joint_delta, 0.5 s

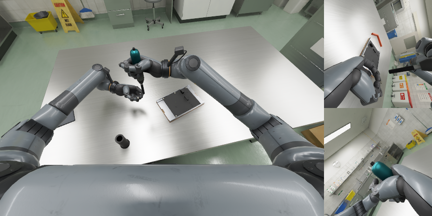R joints 32 35 -37 119 111 -38 39, 417 130 322, -65 76 1, 76 65 1, 0, tips 38 59 105, 24 38 69, 6 37 69, -13 33 63. L joints 28 46 -33 81 132 -87 20, 447 112 124, -81 -58 8, -50 75 44, 0, tips 17 -41 107, 24 -52 109, 6 -44 66, -13 -42 58. Torso joints 635. Base. Head 0 60. Camera 117 0 613, 50 0 -87, 0 -100 0

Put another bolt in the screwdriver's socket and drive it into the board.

R510491497493505487497500t499503499i500509487m501508490r500509493 L487487492499549536554500t501498499i500504497m500500500r500500500 T499 B500500500 E499500
